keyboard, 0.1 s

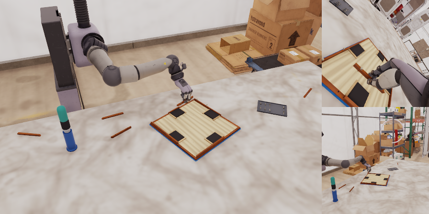R 119 821 1120, -1 100 1, 64 1 -77, 1, tips 13 30 105, 20 43 106, 6 44 106, -8 36 48. Base. Camera 914, 0 61 79, 100 0 0

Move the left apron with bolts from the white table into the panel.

> x1 B -7 0 0.0
